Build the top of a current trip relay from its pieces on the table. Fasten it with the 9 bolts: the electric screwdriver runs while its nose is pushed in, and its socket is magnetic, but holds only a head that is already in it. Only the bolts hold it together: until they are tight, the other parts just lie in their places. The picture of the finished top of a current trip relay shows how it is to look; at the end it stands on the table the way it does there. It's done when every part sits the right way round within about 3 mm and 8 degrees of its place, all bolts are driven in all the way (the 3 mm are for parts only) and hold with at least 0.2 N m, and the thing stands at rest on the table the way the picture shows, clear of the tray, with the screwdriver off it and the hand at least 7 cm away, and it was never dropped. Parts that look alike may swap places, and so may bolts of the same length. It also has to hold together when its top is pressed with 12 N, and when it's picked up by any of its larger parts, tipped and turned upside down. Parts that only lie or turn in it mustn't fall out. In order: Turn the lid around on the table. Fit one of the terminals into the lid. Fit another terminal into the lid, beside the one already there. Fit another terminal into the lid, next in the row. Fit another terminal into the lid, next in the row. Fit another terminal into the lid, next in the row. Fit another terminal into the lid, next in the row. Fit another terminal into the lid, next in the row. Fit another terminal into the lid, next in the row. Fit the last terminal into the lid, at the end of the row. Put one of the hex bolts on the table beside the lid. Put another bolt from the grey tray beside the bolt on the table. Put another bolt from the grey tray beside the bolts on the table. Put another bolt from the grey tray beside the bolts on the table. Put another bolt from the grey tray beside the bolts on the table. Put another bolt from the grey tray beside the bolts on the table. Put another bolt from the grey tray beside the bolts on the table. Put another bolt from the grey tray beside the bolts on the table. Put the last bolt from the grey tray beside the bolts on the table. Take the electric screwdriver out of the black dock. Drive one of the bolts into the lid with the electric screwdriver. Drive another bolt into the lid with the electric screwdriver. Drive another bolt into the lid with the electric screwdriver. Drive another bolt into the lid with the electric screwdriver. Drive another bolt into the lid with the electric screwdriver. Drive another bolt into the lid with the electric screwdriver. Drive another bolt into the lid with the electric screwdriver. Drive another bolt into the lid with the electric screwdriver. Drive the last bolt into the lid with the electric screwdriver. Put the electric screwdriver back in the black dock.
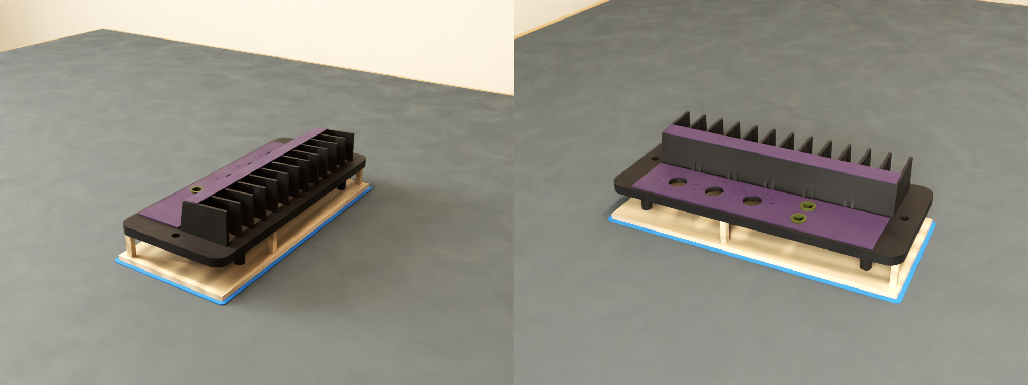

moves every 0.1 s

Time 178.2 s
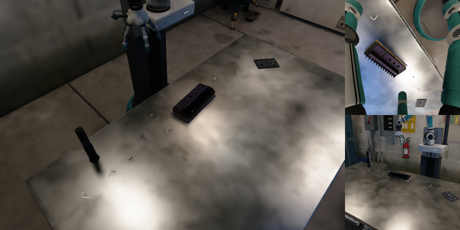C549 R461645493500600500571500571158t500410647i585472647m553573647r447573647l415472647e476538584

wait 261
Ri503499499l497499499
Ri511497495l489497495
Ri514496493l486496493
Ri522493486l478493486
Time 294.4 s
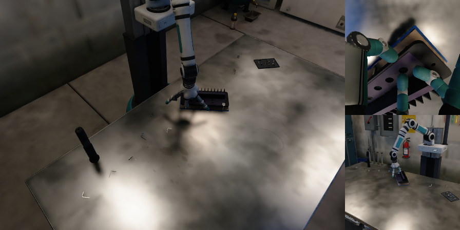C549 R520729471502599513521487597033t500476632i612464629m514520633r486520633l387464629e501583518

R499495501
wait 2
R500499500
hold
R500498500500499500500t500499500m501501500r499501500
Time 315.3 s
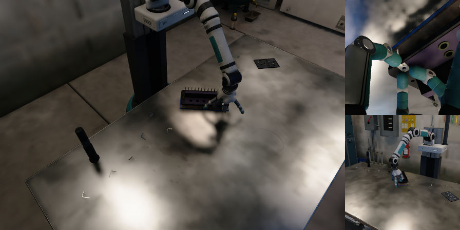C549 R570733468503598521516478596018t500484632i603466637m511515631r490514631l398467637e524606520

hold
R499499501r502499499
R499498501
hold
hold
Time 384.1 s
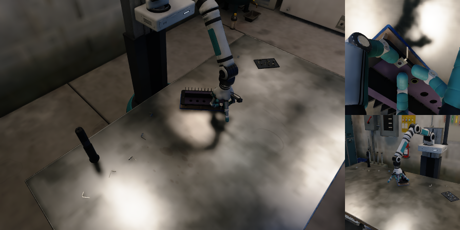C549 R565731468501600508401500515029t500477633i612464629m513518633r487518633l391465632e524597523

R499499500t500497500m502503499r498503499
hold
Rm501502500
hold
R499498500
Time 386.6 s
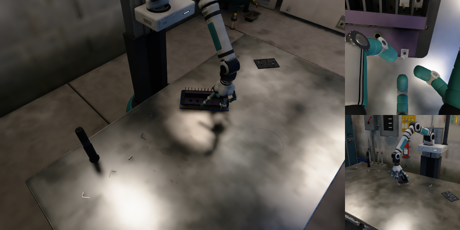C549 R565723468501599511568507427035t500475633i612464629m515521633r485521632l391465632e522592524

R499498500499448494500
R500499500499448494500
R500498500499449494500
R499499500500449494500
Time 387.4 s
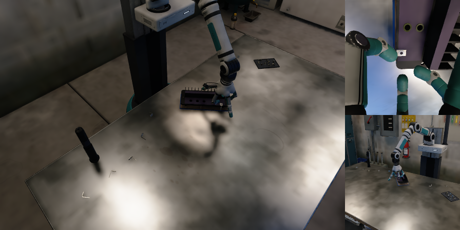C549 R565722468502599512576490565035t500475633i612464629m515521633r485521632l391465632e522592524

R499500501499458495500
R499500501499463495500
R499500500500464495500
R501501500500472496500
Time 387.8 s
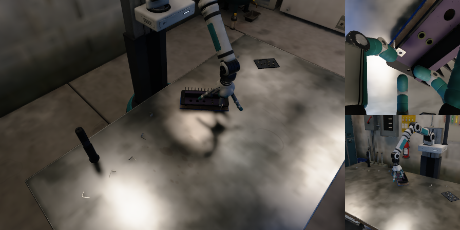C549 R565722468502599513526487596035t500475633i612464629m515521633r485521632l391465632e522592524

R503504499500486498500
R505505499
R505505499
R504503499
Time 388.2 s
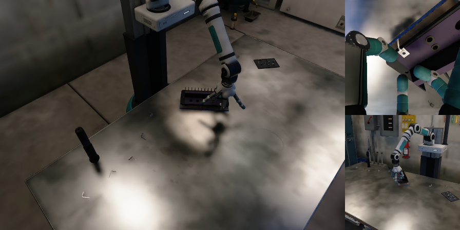C549 R567725467502599514514486598035t500475633i612464629m515521633r485521632l391465632e523595523

hold
hold
hold
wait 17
R499501501t500502500m499498500r501498500
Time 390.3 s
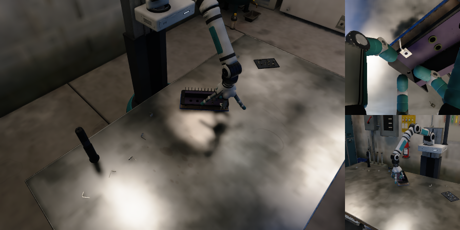C549 R568725467502599513514486598035t500475633i612464629m515521633r485521632l391465632e523596523

R497504501500498500500t500502499m499499499r501499499l497499497
R496507501500496500500t500505497i496501503m497496497r502497498l499499499
R495510502500495500500t500507496i494502505m496494496r504495497l502500502
R496512502499495500500t500507496i494502505r504494497l505501504
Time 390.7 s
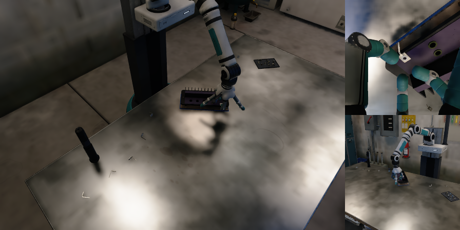C549 R567728467501599514510486599027t500479630i609465632m513518630r487518631l391465633e524598522

R497512502i494502505m497496498l506502505
R498509502500498500500t500495504i505498496m502503503r498502503l495499495
R499506502l494498495
R500503501500500500500l493498493
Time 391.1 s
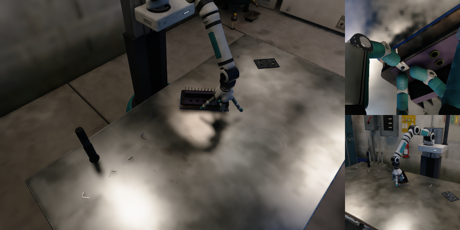C549 R566732468501599513506487599022t500481630i609465633m511516630r488515631l394466635e524600522

Rl493498494
R499501501t500503500m499499502r501499502l496499496
Rt500506500m498498502r502498502
hold
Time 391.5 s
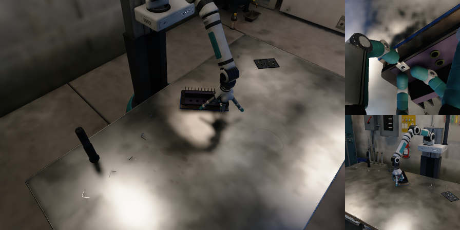C549 R566732468501599513506487599025t500478633i613463629m512516631r488516631l389464631e524601522

Rt500505500m498497501r502497501
Rt500500499m500500501r500500501
Rt500503498i499500501m499499499r501498499l498499498
Rt500506495i496501503m497496497r503496497l501500500
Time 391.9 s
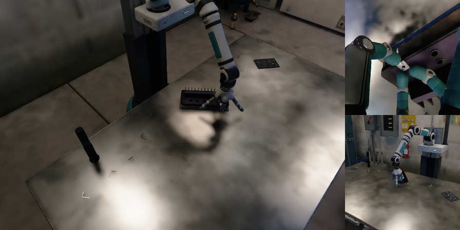C549 R566732468501599513506487599019t500482633i613463629m511514632r490514632l391465632e524601522

Rt500508495i493502506m496495496r504494496l504501503
Rt500505497m497496498r503496498l505502504
Rt500502499i494502505m499498500r501498500
Ri495502504r501499500l498499498
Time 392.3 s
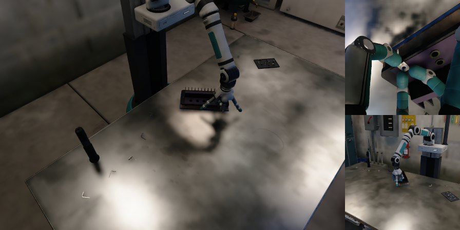C549 R566732468501599513506487599018t500484632i606465635m511514631r490514631l399467639e524601522

Ri497501502l495498496
R499501500501500500500
R499502500503500500500
R499502500505500500500
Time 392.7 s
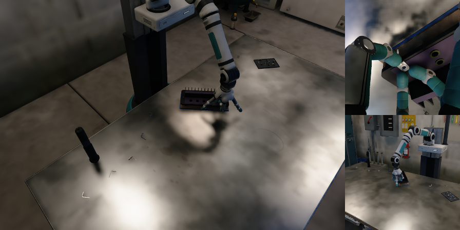C549 R566732468501599515506485599018t500484632i603467637m511514631r490514631l397466637e524602521

R499502500506500499500t500501499l496499497
R498502500505500499500
R498502501m498498499
Rr501499499
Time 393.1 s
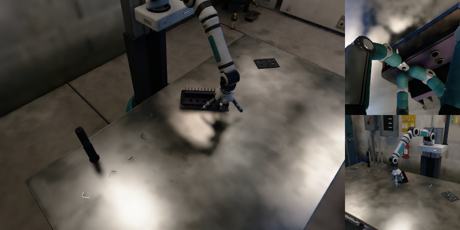C549 R566732468501598521506479598018t500484632i603466637m510514632r490514631l394466635e524605520

R498501501
R498500500
R498499500
R499499500m499498499
hold
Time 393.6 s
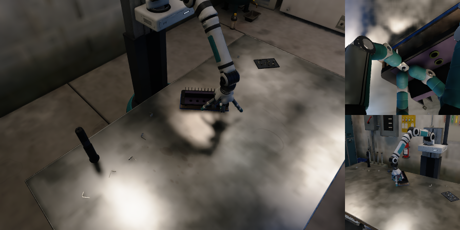C549 R566732468501598521506478597018t500483632i603466637m510514632r490514631l393465635e523605520

hold
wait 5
Rt500501500
hold
hold
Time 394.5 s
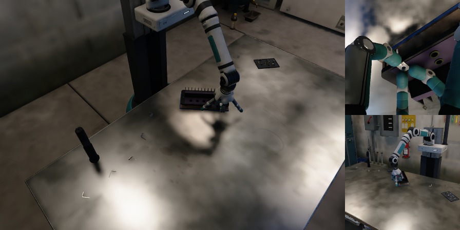C549 R566732468501598521506478597018t500483632i603466637m510514632r490513631l393465634e523605520

hold
hold
Rr502500499
hold
hold
hold
Rm498498498
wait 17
Rr501500500
hold
hold
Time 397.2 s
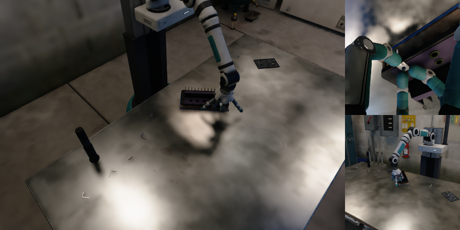C549 R566732468501598521506478597018t500484632i603466637m510514631r490514631l393465634e523605520

hold
R499498500
R499496500
R499491500
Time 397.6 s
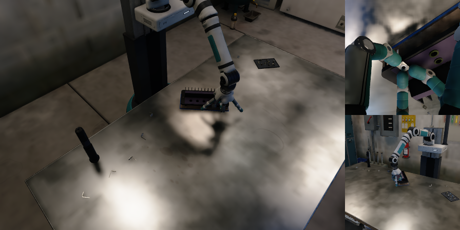C549 R566732468501598521506478597018t500484632i603466637m510514631r490514631l393465634e523604520

R499486499
R498480500
R498474501
R499471507495500501500
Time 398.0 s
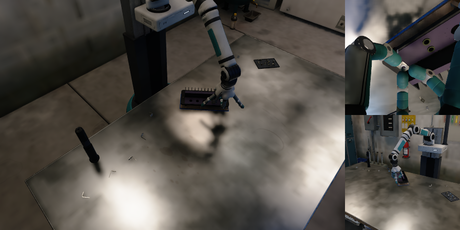C549 R566723467501598521506479598018t500484632i603466637m510514631r490514631l393465634e522598521

R499471514488500502500
R497475521484500502500
R493482527483500501500
R491490530484500501500
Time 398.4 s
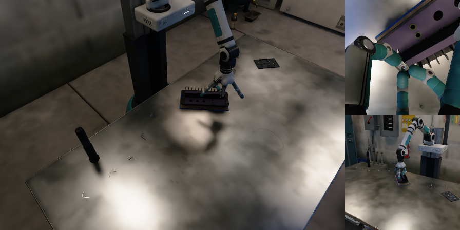C549 R564714476500600498507502600018t500484632i603466637m510514631r490514631l393465634e522579532

R492496533484501502500m498497498r502499500
R494501532485501502500
R497504529488500502500
R499507525489500501500t500502499r501498499
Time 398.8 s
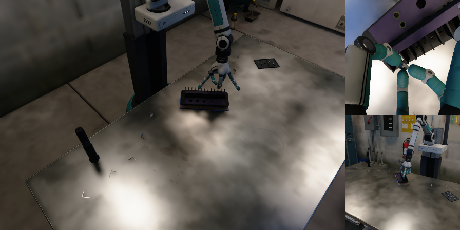C549 R562715488498597477507523597017t500483633i603466637m510513631r491513632l393465634e523569543

R499510520491500501500
R500513516493500501500
R500515510496500500500t500503499
R499515505498500500500r502499499
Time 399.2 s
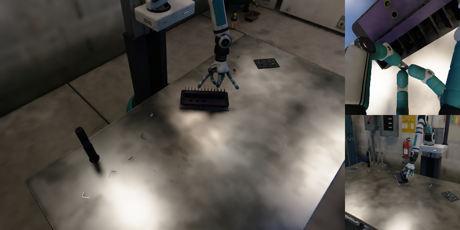C549 R562721494497595469506531595017t500483633i603466637m510513631r490513632l393465634e528570546

R498511500m498498499
R498506499r502498498
R498502500t500503498
Rt500504497m498498499
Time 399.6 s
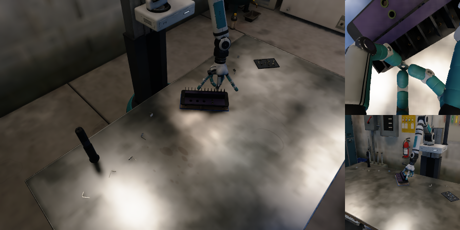C549 R562723494497595468507532595016t500484633i603466637m510513631r491513632l393465634e530573545

Ri498501501r502497499l501500501
Rt500505496i497501502m497497498r502497498l502500501
Rt500506496i496502503r502496498l503501502
Ri495502503m497496497r503495497l503501502
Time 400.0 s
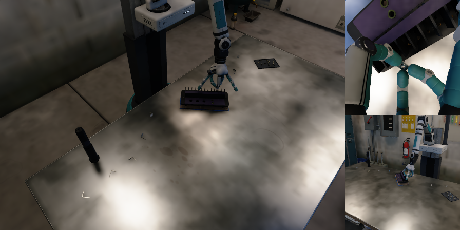C549 R562723494497595468507532595016t500484633i600467639m510513632r491513632l395466636e530573545

Rt500507495i494502504r503494496l506502504
Ri494502503m496495497l506502504
Rt500506496i494502503m496496497l506502504
Rr503495496l507502504
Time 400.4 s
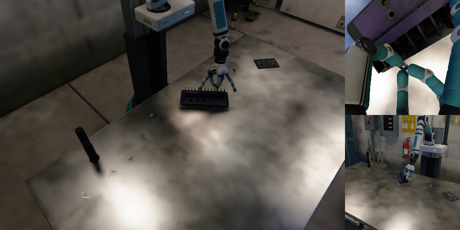C549 R562723494497595468507532595016t500484633i593470643m509512632r491513632l402468640e530573545

Rt500505496i496501502m497497497l507502504
Rr503496497
Rt500504497m498497498l505502502
Rl504501502
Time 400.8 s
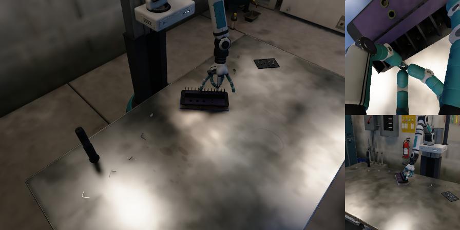C549 R562723494497595468507532595016t500484633i590471645m509512632r491513632l408470644e530573545

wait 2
Rr502496497
Ri501500500m498498498
Rl499500499
Ri501499499
Rt500503498i501499499l498500499
hold
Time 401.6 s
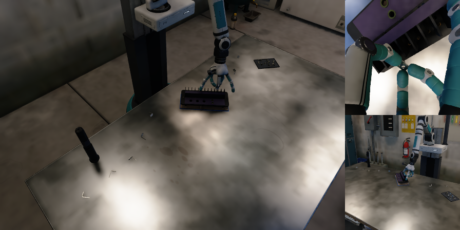C549 R562723494497595468507532595016t500484633i590471645m510512632r491513632l410471644e530573545

Ri502500499
Rl499499499
hold
hold
Rl499500500
Ri501499500
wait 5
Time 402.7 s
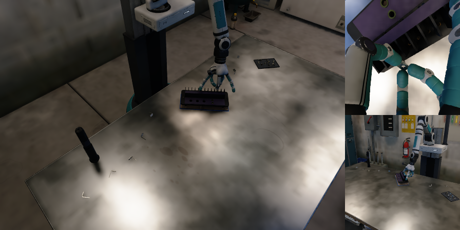C549 R562723494497595468507532595016t500484633i593469643m510512632r491513632l407470643e530573545

hold
Rm497498498
hold
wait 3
Rr502497498l499500499
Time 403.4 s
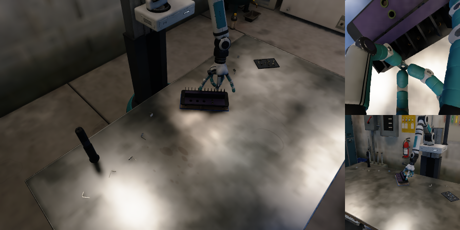C549 R562723494497595468507532595016t500484633i593469643m509512632r490513632l407470643e530573545

Ri501500499
hold
Rt500503498
hold
R499500499l499499500
R498500497498501500500i501500500
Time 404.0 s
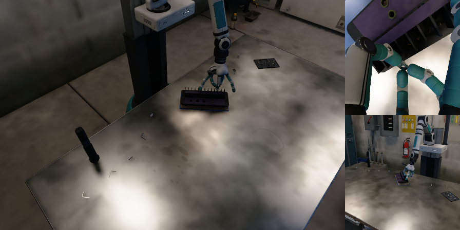C549 R562723494497595468507532595016t500484633i594469643m509512632r490513632l406470643e530573544

R498500496m498498498
R498501498
R499503498l499500499
R499504499i500500499
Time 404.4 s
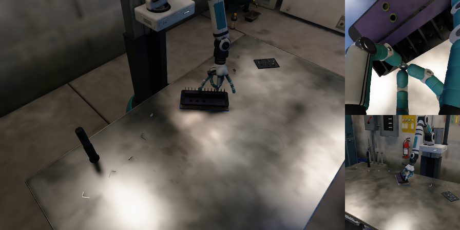C549 R562724492497594467507533594016t500484633i595469642m509512632r491513632l405469642e530574544

R498504499m498498497
R498504499m497497497l501500500
R498505499t500505497i498500501m496497496l503501502
R498505499t500506497i497501502m496496496r502496499l504501502
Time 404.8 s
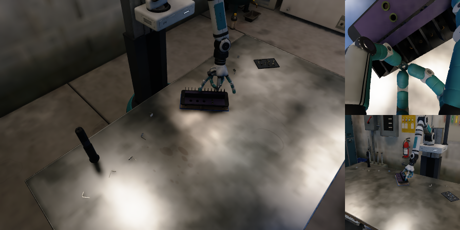C549 R562725492497594467507533594016t500484633i595469642m510512632r491513630l405469642e530575544

Rt500507496m495495495r502496499l504501502
R499502499t500505496m497495495l503501502
R499502499500500499500t500505497i495502503m497495496r502497499l503501501
Rt500504498m498496497r502498499l502501501
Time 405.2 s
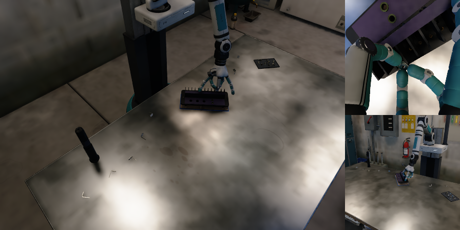C549 R561726492494594466507534594014t500484634i595469642m509513632r491511631l409470644e531576543

Rt500503498i496502503r501499499l500501500
Ri498501501m499497498l496499498
Rt500502498i501500499m499498498r501500500l493498497
Ri505499497m499499499l491497495
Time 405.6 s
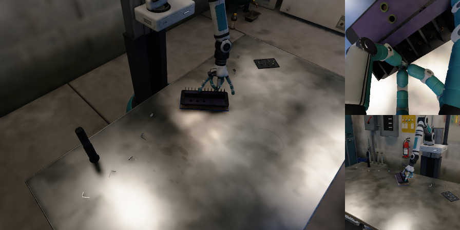C549 R561726492494594466507534594014t500484634i595469642m509512632r492511631l407470643e531576544

Ri507498496r500500501l491497494
Rt500501499i508498496m499499499l491497494
Ri506499496m499498499r500499500
R499500500i504499497l495498497
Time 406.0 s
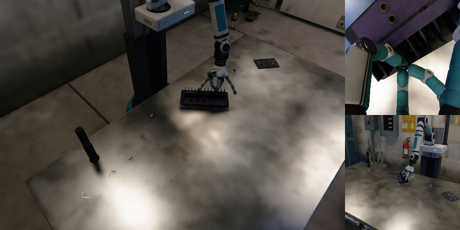C549 R561726492495594466507534594015t500485633i604466637m509513632r492512632l397467637e531576543

R500502500r500499499
R499503501500502499500
R499503501500504499500t500502499m499499499
R499502501500505500500
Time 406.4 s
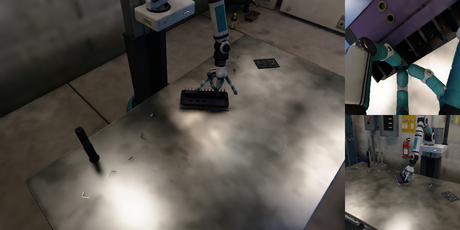C549 R561727492495594466510534594015t500484633i606464634m509513633r492511632l395466635e532577543

R499501501500506500500t500503498i498502502l501500500
R499500501500504499500l501500501
R498500500500502499500
R498500500500499499500i497502503m499498498l501501501
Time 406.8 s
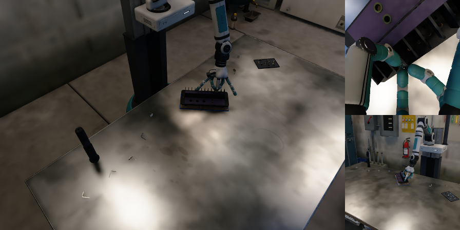C549 R561728492493594467515534593015t500485633i607465634m509513633r491512632l395466636e532577543

R499500499500495500500i496502503l501500500
R500500499500492500500l500500499
R500500499500492499500l502500501
R501500498501492499500i493500505l503501502
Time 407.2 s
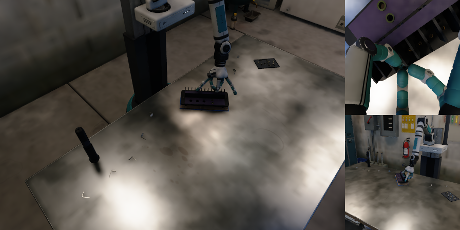C549 R561728492495594466507534594015t500485633i609468633m510513633r491512632l396466636e532577543

R500501498501491499500i493499505m498497498r501499499
R500501497t500499501i503496497m500500501r500501501l491497493
R500501498500496498500t500498501i505497495l489497491
R499499500500501500500t500497502i505497495l490497492
